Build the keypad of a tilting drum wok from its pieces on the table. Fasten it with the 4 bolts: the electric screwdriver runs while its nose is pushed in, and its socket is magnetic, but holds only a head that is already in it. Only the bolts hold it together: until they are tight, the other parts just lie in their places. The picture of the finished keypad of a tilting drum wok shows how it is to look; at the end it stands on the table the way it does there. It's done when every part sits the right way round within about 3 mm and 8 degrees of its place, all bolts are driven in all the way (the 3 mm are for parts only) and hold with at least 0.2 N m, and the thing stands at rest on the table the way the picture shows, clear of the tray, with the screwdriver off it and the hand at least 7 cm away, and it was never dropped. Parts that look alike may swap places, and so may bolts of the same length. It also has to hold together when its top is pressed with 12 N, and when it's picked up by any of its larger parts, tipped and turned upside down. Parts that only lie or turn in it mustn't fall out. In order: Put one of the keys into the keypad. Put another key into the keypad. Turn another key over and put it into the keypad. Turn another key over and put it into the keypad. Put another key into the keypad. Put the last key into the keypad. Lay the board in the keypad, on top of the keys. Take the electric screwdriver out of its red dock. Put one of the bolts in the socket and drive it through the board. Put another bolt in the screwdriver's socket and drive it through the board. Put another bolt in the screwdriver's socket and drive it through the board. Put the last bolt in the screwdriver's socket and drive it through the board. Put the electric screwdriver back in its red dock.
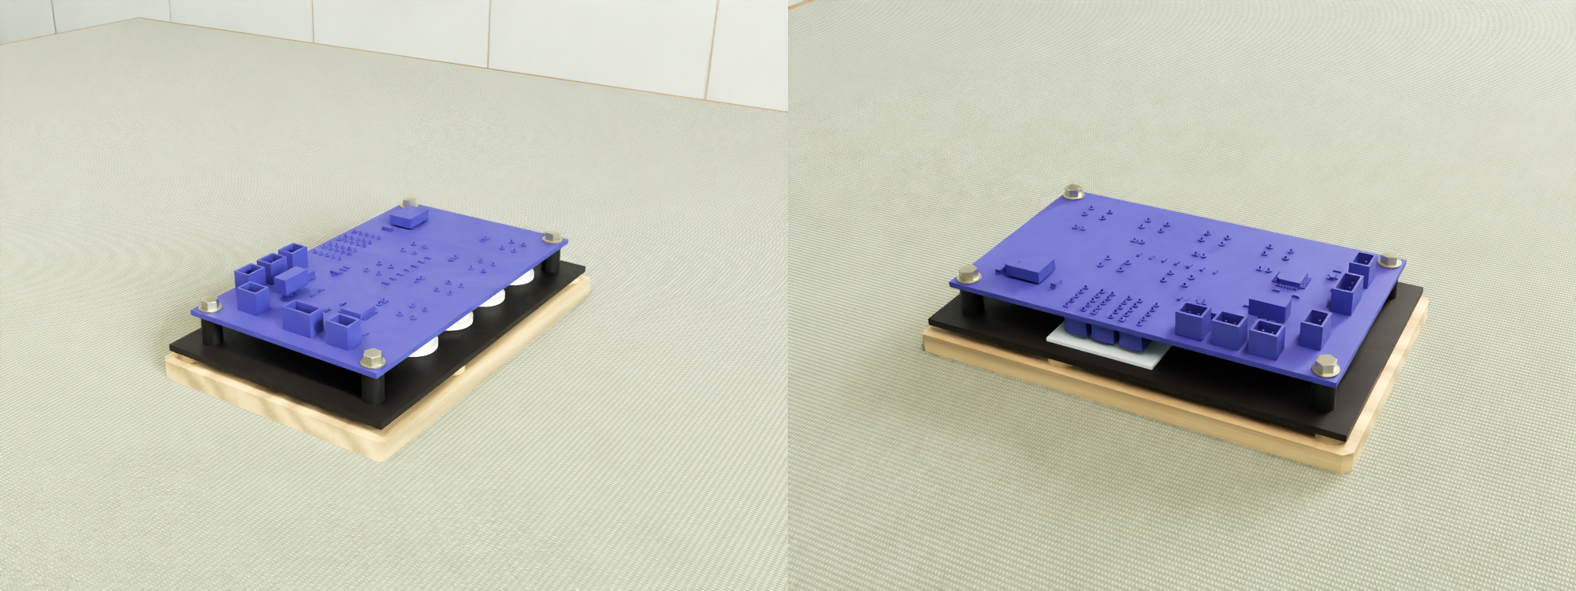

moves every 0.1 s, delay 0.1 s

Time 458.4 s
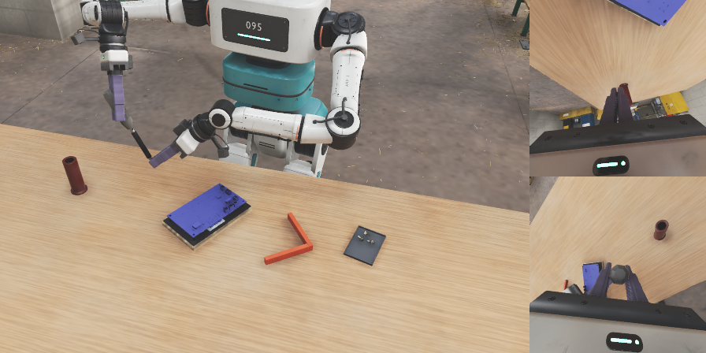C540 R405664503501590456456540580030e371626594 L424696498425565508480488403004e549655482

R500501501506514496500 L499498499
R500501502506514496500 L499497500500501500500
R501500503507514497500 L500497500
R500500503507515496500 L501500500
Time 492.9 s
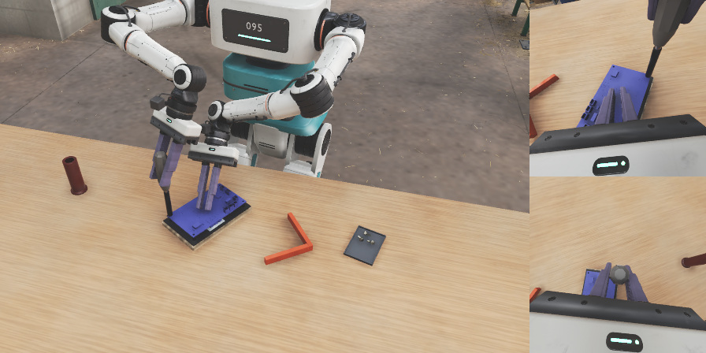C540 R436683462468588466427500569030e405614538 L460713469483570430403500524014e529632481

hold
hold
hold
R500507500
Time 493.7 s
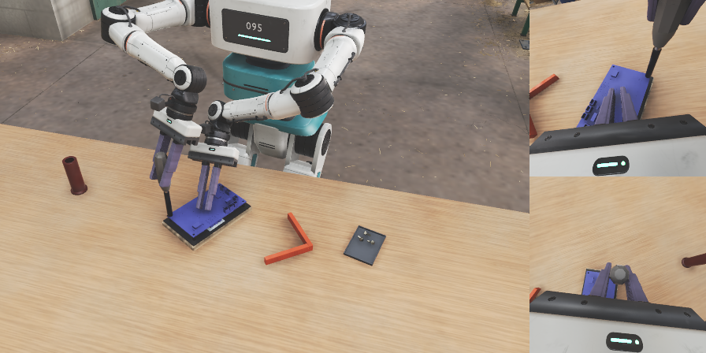C540 R436684462468588466427500569030e405614538 L461713469483570430403501524014e529632481

hold
R499507500
hold
hold
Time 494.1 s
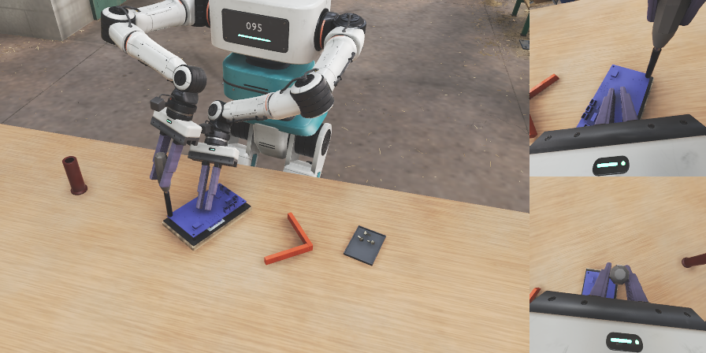C540 R436684462468588466427500568030e405614538 L461713469483570430403500524014e529632481

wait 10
R500506500
hold
hold
hold
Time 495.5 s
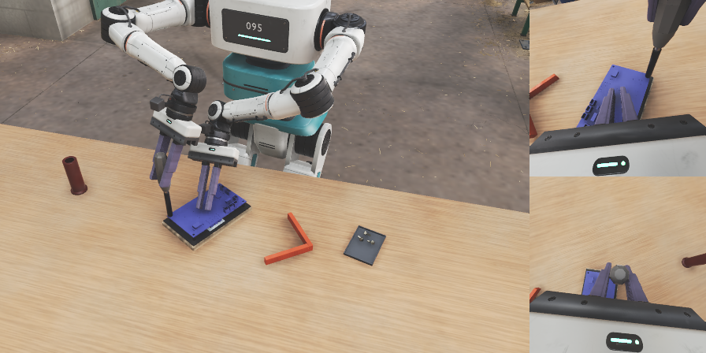C540 R436684462468588466428500569030e405614538 L461713469483570430403500524014e529632481

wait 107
R499505500
R499502500
R499498500
R500494500
R500489500
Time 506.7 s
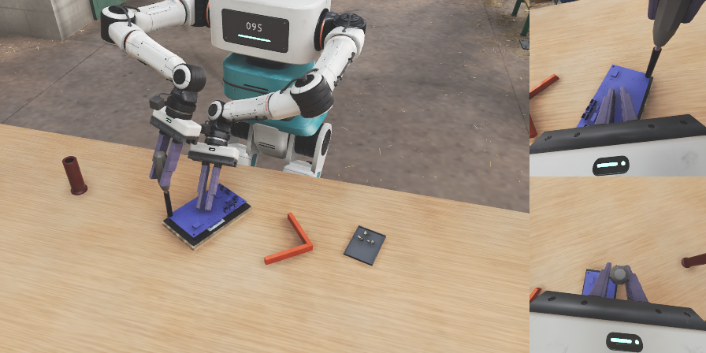C540 R436683462468588466428500569030e405614538 L461713469483570430403501524014e529632481

R500482500
R500482501
R499488501500499499500 L501500500
R499491501499498498500 L502497500501500501500
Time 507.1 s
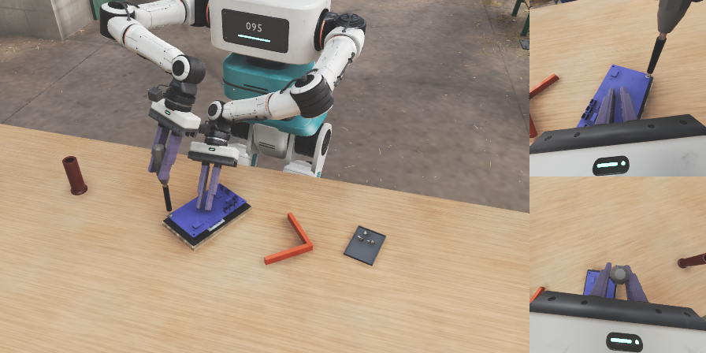C540 R436677463468588466427500569030e405611538 L461713469483570430403501524014e529632481

R499491502497497496500 L506492499501499502500
R498489505495495493500 L512488498502497502497
R495487507494492490500 L521488497505494503500
R494485509492489487500 L530490496508491505500
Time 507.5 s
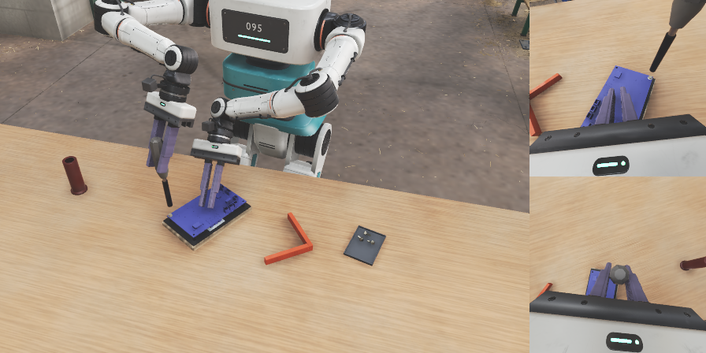C540 R435672464478589459423510563030e395610547 L465710468483571432402497521013e535629478

R495485511491488485500 L540494494510489507500
R495486511490488484500 L548498493512486509500
R495487510491489487500 L553501493513484509500
R496490509493491490500 L555502493513483508500
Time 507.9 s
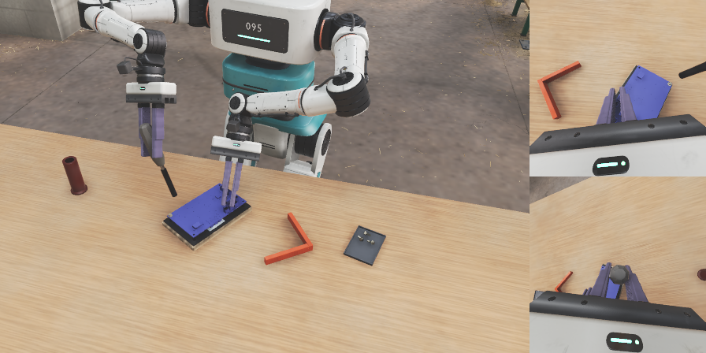C540 R432666469506584445419536546030e380616566 L483707466486580442401483501011e560627474

R498492506495494493500 L556503493513483507500
R498495503497497495500 L556503493514482507500
R499497502 L556502493513482506500
R500499501499500499500 L557502493513482505500
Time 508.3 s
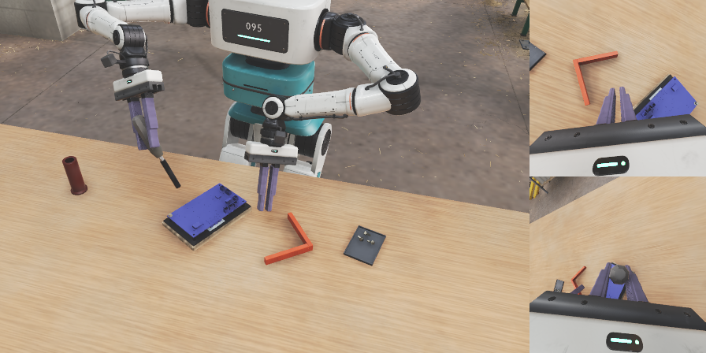C540 R431663471519579441419547536030e377619573 L508708463490589456408475471011e589626480

R500499500 L557502493513481504500e552494528
L556502493512480503500
L556503493512480503500
L557503493512480502500
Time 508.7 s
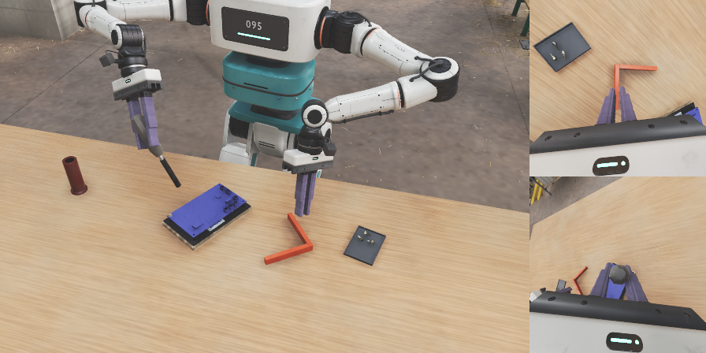C540 R431663471519578440420547536030e376618573 L533709460494596472422478441011e610624494

L556501493512480501500
L555501494511480500500
L551502494510482499500
L546505495509484499500
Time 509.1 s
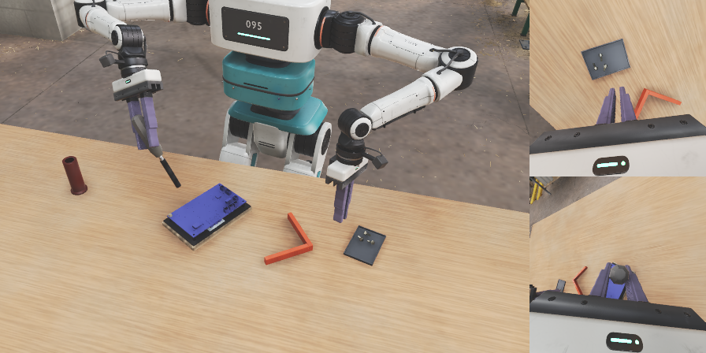C540 R431663471519578440420547536030e376618573 L557710457498599488444489418011e621624505

L538509496508486499500
L528512497506490499500
L517514498503494499500
L509514498501497499500
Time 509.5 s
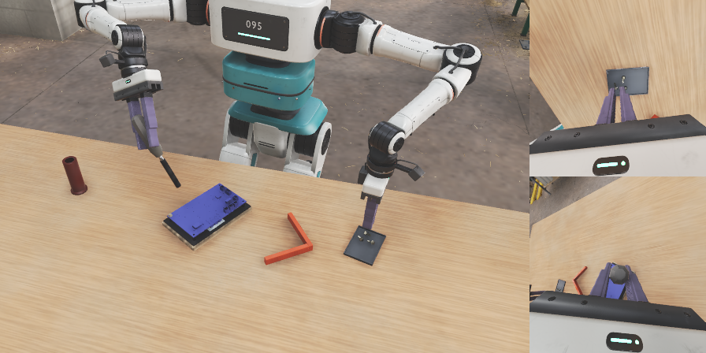C540 R431663471519578440420547536030e376618573 L572714455500600499460499408011e622625507

L503510499
L500507500
L500504500
hold
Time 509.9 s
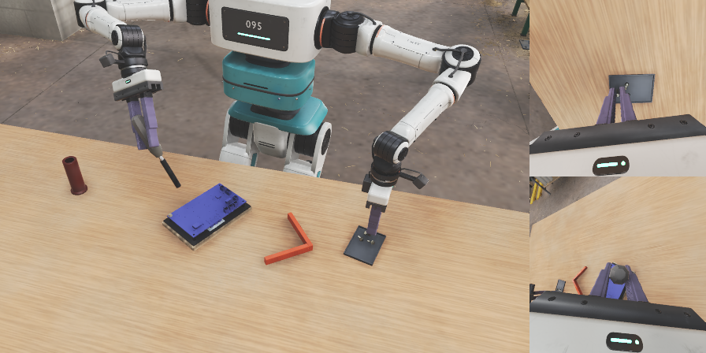C540 R431663471519578440420547536030e376618573 L573718455501600499462500408011e622625506

hold
L500500500500499500500
hold
L500500500500500500500
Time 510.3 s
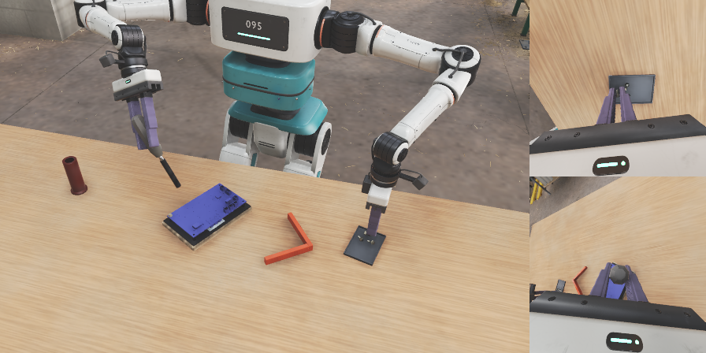C540 R431663471519578440420547536030e376618573 L574718455501600499462500407011e622625506

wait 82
L500503501
L500506501500500501500
L500508500
L500508500501500501500
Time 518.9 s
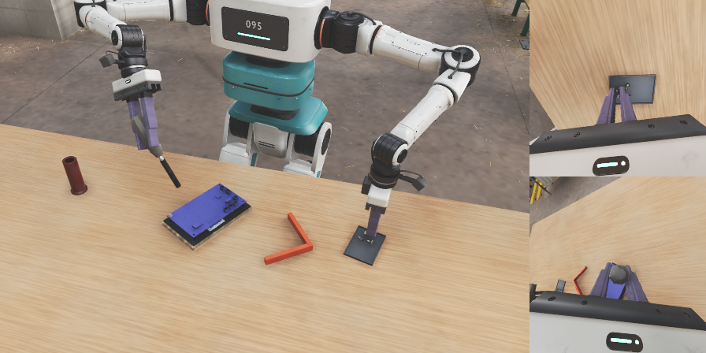C540 R431663471519578440420547536030e376618573 L574720455500600499462499407011e621626506

L500507500
L500505500500500500500
L500503500
L500502500500500500489
